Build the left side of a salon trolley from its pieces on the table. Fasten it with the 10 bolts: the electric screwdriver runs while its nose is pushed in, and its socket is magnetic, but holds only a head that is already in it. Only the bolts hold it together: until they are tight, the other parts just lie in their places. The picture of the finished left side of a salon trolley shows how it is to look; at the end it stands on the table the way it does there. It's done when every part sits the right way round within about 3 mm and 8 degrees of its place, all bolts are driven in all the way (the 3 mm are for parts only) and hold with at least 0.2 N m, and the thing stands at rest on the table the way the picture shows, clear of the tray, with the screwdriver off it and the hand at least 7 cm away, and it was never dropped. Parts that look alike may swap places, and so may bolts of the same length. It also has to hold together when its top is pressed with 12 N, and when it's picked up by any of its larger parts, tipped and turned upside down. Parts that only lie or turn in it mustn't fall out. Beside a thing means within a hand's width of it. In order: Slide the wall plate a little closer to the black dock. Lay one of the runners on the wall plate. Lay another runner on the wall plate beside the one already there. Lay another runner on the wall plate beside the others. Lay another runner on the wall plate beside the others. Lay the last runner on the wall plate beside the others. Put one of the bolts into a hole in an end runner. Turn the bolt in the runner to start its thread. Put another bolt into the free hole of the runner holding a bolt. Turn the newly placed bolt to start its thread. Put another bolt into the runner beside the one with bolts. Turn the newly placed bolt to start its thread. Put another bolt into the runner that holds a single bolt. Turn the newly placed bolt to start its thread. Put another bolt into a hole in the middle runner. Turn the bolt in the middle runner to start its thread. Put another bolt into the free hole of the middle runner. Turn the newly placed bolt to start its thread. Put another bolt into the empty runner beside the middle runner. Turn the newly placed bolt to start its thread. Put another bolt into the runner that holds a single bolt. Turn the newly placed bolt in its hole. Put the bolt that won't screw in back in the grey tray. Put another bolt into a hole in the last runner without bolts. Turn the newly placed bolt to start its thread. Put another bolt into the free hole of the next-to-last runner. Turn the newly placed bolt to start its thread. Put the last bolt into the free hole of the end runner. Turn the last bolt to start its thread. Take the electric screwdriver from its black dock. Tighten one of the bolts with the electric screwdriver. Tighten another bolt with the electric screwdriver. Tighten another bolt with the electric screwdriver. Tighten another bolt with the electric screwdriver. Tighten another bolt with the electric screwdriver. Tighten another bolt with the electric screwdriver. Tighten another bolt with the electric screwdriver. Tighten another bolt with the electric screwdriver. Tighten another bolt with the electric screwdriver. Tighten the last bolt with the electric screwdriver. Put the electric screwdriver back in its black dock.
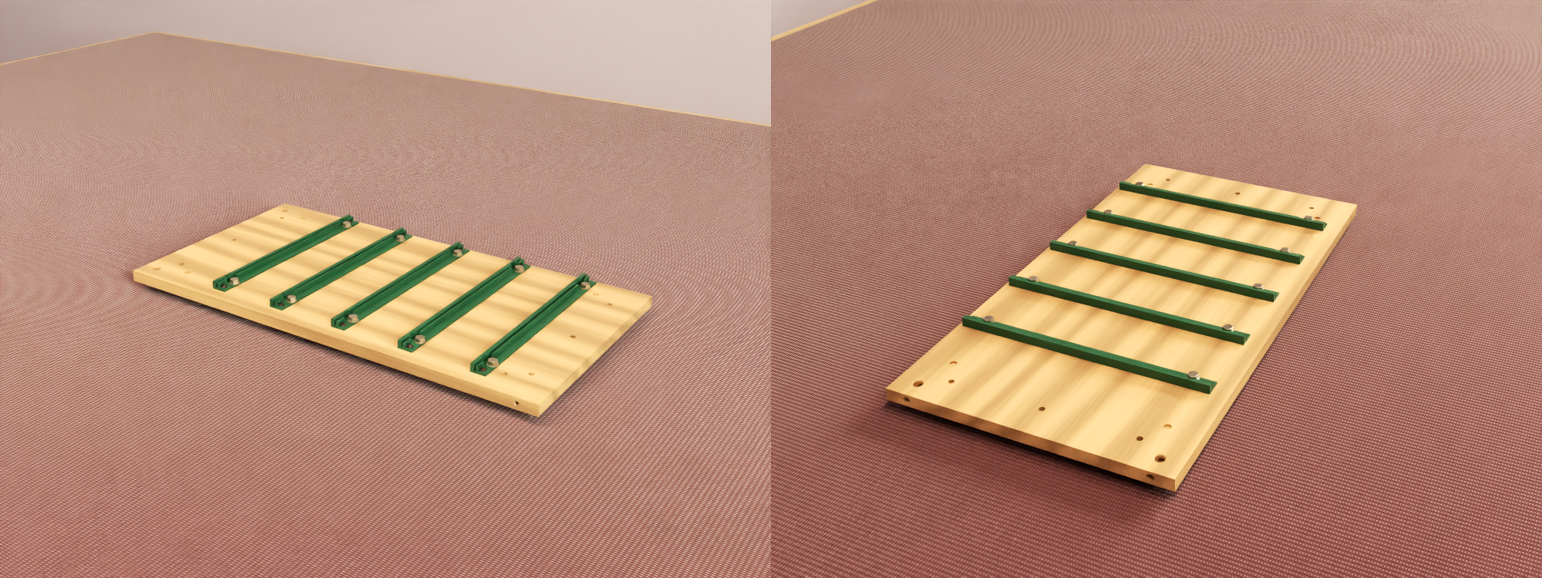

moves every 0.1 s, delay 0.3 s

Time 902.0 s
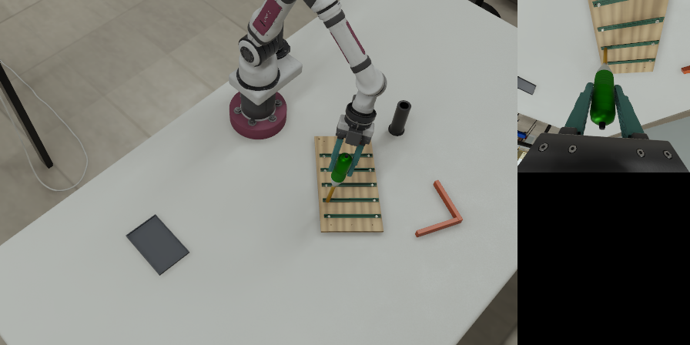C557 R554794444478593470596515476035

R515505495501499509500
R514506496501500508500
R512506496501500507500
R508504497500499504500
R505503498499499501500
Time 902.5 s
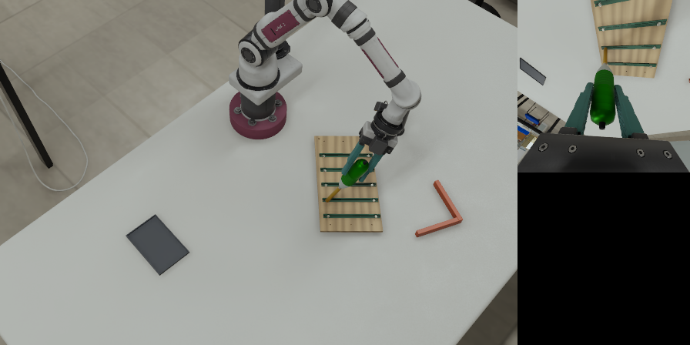C557 R561796442459588475591535478035

R502501498499499500500
R502499498
R502497498
R502495498
R502494499
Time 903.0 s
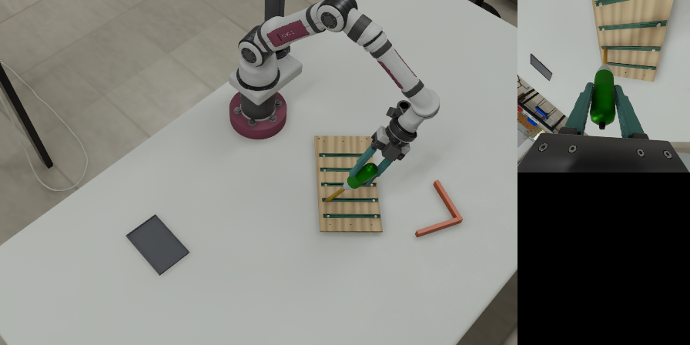C557 R564797441452585476588543478035

R500494500
R498492499500500498500
R496490497499500496500
R491489494498500493500
R487490492497500491500
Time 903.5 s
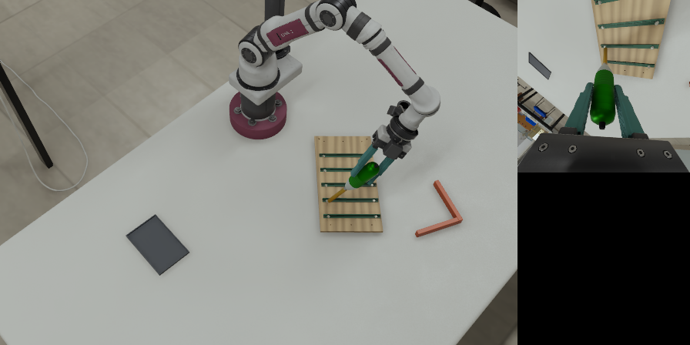C557 R565795441454585475588541479035

R482491489497500487500
R480493487497500485500
R478495487497500485500
R479497489496500486500
R482498491496500488500
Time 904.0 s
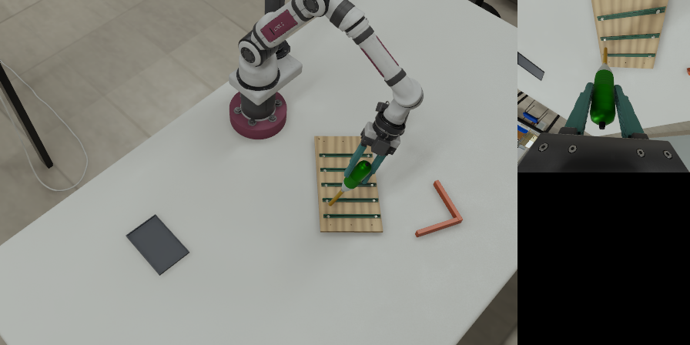C557 R558791436471591471595523477035

R486500493497501491500
R491500496499501495500
R495500498
hold
hold
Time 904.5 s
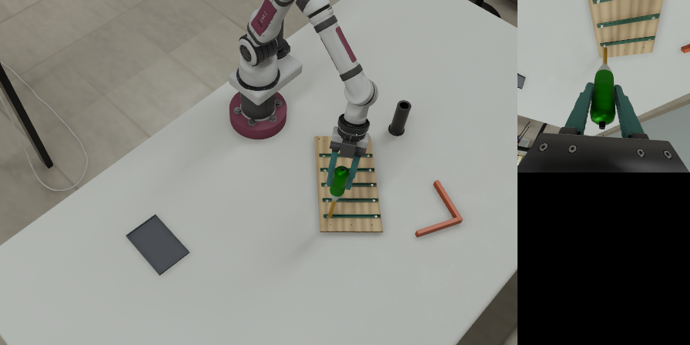C557 R549790431491593465597500476035

hold
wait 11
R500499500500500499500
hold
hold
hold
